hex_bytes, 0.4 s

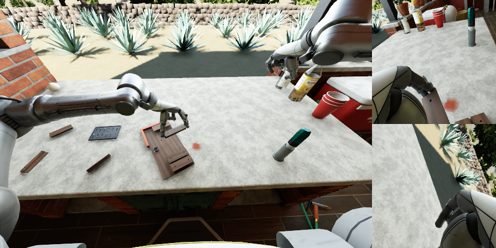R 384 230 501, 38 91 19, -46 1 89, 30, tips 14 19 122, 16 83 124, 7 47 80, -11 44 71. L -47 403 355, 16 94 -29, -83 -3 -56, 98, tips 9 7 134, 26 -108 136, 8 -107 136, -11 -46 60. Base. Camera 546, 0 72 69, 100 0 0

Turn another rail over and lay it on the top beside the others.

800800800800800800B6680080080080080080080080080080080080074C8B1AF784C4AE904314800800800800800800800800800800800800800800800
